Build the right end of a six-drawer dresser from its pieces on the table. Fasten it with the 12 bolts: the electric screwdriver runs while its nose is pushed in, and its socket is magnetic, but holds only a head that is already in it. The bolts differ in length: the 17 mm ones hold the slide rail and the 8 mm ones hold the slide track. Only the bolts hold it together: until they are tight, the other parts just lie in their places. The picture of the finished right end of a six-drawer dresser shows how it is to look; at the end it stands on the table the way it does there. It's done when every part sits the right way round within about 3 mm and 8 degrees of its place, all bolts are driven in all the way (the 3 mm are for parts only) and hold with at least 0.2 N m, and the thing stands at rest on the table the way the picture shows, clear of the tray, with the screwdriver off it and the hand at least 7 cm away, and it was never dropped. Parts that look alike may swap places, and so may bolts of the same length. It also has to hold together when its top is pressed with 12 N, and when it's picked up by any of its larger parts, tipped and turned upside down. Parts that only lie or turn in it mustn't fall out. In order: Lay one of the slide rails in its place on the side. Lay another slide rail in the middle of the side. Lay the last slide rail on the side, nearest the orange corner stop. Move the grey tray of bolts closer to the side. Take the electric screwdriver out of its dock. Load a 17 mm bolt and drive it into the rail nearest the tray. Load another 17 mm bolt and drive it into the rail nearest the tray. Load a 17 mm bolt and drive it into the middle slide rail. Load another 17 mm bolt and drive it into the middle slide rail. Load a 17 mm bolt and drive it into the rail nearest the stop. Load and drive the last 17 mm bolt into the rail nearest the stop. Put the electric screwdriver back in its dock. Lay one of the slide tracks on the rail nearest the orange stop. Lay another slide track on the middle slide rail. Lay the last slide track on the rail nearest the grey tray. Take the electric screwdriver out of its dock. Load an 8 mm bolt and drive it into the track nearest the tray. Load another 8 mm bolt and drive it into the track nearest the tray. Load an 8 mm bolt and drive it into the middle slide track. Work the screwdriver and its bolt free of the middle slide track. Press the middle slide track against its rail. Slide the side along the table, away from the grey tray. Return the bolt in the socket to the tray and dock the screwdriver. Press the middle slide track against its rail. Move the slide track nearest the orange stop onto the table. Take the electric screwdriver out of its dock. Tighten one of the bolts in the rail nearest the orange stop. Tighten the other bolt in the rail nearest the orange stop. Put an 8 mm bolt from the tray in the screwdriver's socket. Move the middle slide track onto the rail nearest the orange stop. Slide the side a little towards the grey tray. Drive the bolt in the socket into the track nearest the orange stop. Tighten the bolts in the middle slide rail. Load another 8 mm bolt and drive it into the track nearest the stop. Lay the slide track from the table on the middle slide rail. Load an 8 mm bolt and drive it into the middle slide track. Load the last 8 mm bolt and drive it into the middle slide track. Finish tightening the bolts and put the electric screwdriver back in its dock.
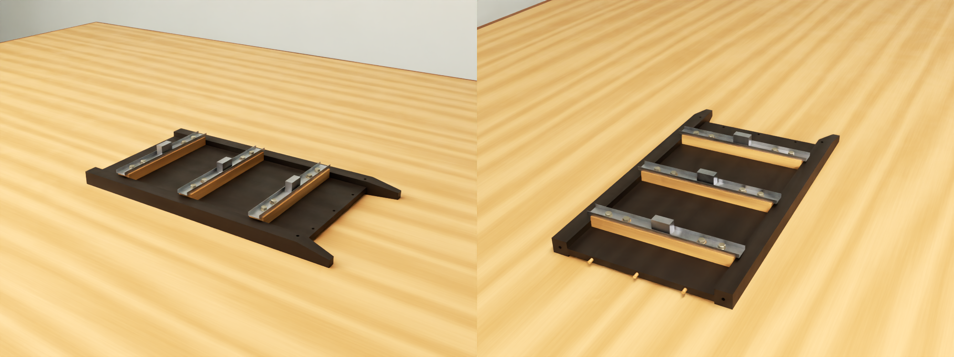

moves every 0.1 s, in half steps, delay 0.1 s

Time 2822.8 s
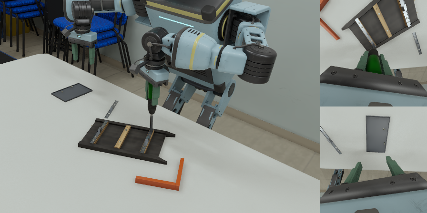C530 R426642582500600500408500540070e405601655 L500639499501600501448500585031e572588474

hold
hold
hold
hold
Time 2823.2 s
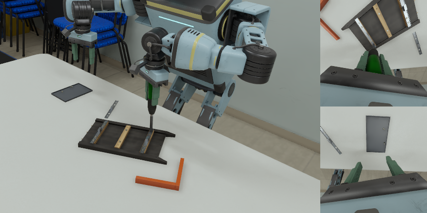C530 R426642582500600500408500540070e405601655 L500639499501600500448500585031e572588474

hold
hold
hold
hold
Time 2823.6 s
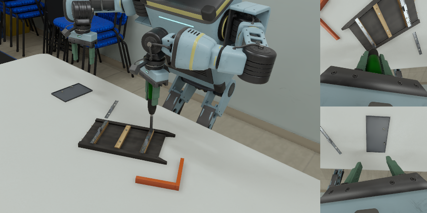C530 R426642582500600500408500540070e405601655 L500639499501600500448500585031e572588474

hold
hold
L499504498
L499502498
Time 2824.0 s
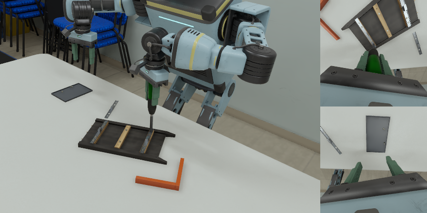C530 R426642582500600500408500540070e405601655 L500639499501600500448500585031e572588474

L499500498
L499500498
hold
hold
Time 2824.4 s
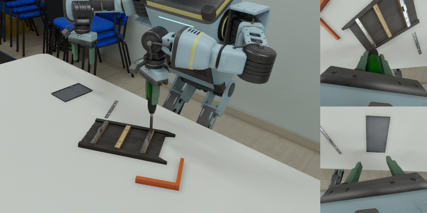C530 R426642582500600500408500540070e405601655 L500639499501600500448500585031e572588474

hold
hold
hold
hold
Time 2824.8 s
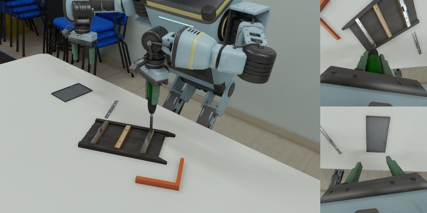C530 R426642582500600500408500540070e405601655 L500639499501600500448500585031e572588474

hold
hold
hold
hold
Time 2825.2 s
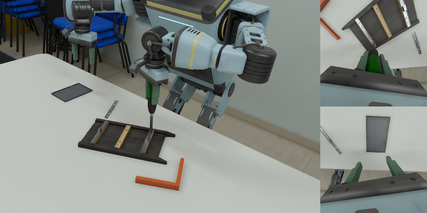C530 R426642582500600500408500540070e405601655 L500639499501600500448500585031e572588474

hold
hold
hold
hold
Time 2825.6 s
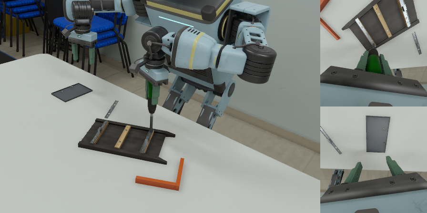C530 R426642582500600500408500540070e405601655 L500639499501600500448500585031e572588474

hold
hold
hold
hold
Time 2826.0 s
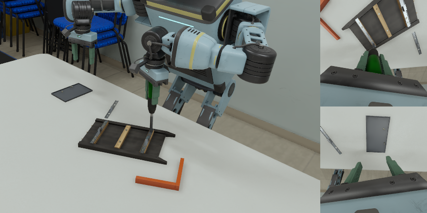C530 R426642582500600500408500540070e405601655 L500639499501600500448500585031e572588474

hold
hold
hold
hold
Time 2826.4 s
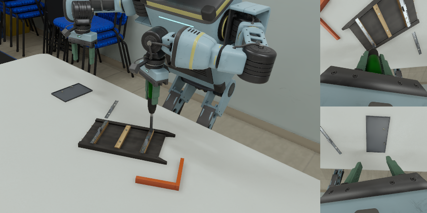C530 R426642582500600500408500540070e405601655 L500639499501600500448500585031e572588474

hold
hold
hold
hold
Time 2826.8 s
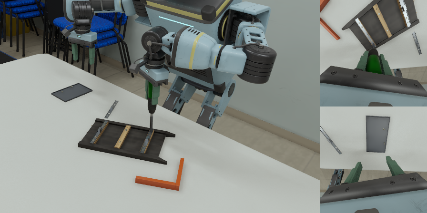C530 R426642582500600500408500540070e405601655 L499639499501600500448500585031e572588474

hold
hold
hold
hold
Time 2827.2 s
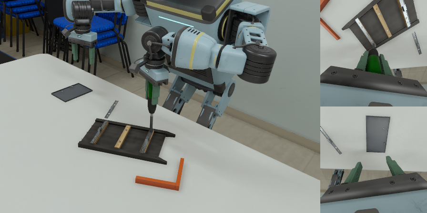C530 R426642582500600500408500540070e405601655 L499639499501600500448500585031e572588474

hold
hold
hold
hold
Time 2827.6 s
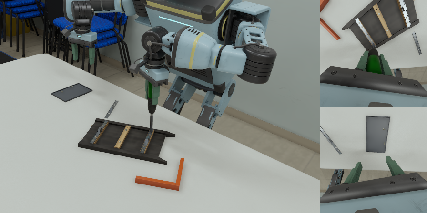C530 R426642582500600500408500540070e405601655 L499639499501600500448500585031e572588474

hold
hold
hold
hold
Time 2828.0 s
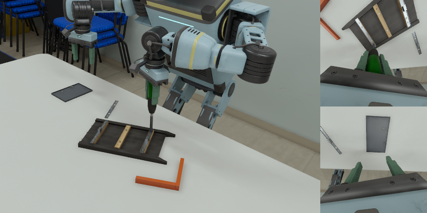C530 R426642582500600500408500540070e405601655 L499639499501600500448500585031e572588474

hold
hold
hold
hold
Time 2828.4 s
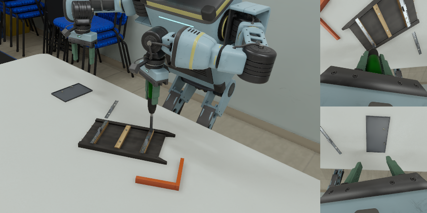C530 R426642582500600500408500540070e405601655 L499639499501600500448500585031e572588474

hold
hold
hold
hold
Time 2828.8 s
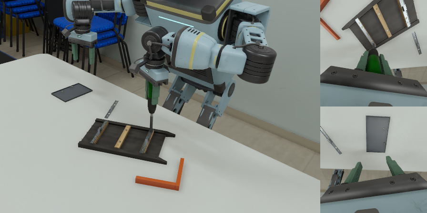C530 R426642582500600500408500540070e405601655 L499639499501600500448500585031e572588474

hold
hold
hold
hold
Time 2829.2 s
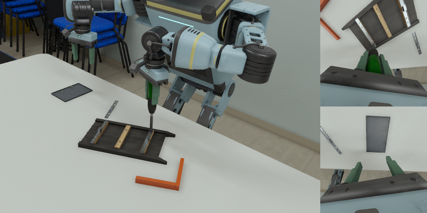C530 R426642582500600500408500540070e405601655 L499639499501600500448500585031e572588474

hold
hold
hold
hold
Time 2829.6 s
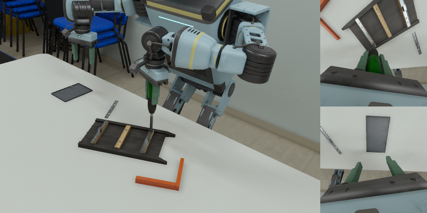C530 R426642582500600500408500540070e405601655 L499639499501600500448500585031e572588474

hold
hold
hold
hold
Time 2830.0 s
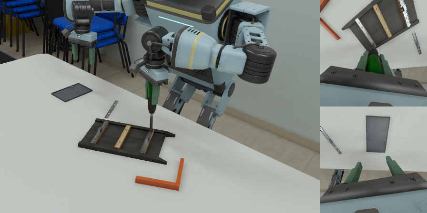C530 R426642582500600500408500540070e405601655 L499639499501600500448500585031e572588474

hold
L500502497
L500500497500500500500
L498502491504500499500
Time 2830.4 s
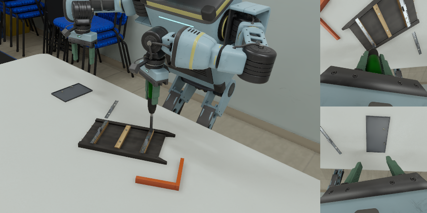C530 R426642582500600500408500540070e405601655 L500639499501600500448500585031e572588474

L495502484513500497500
L492504473522500496500
L491508469528500496500
L490510467529500495500
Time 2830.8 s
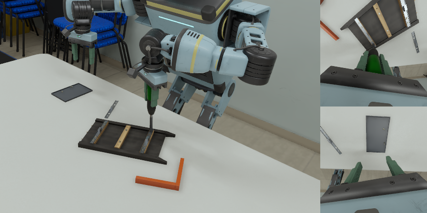C530 R426642582500600500408500540070e405601655 L499639495503599511448492585031e572589474

L490512467529500495500
L490512467529500495500
L491510466529500495500
L492506473523500497500e481506505
